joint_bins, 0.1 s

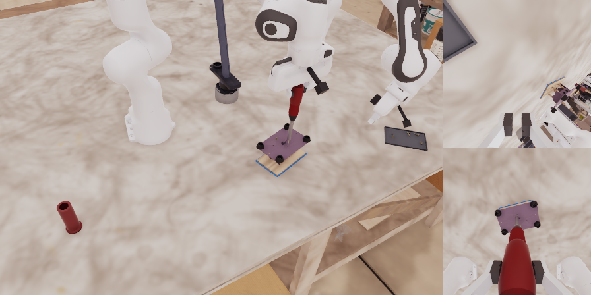R joints 26 -4 19 128 2 56 43, 426 -2 1060, 0 0 -100, 0 -100 0, 37. L joints -15 15 7 143 52 46 -32, 476 338 843, -7 -61 -79, 37 -75 55, 11. Camera 1107 -635 1705, -63 34 -70, 48 88 0

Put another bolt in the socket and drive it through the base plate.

128 128 128 128 128 128 128 87 129 128 128 128 122 121 121 35
